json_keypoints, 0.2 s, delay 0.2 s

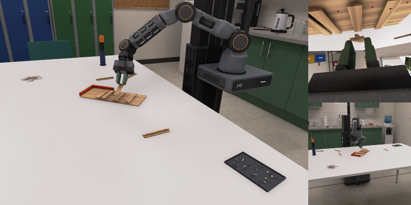R -73 -592 83, 53 -38 -76, 58 82 -1, 22. Base. Camera 991 -933 469, -82 41 -41, 43 90 3
{"arm": {"points": [-135.7, -547.2, 174.5, -84.6, -609.4, 83.1, -60.6, -575.4, 82.9]}, "base": [0.0, 0.0, 0.000]}

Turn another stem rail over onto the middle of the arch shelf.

{"arm": {"points": [-165.7, -547.6, 134.7, -111.9, -621.7, 54.7, -86.1, -592.7, 54.7]}}
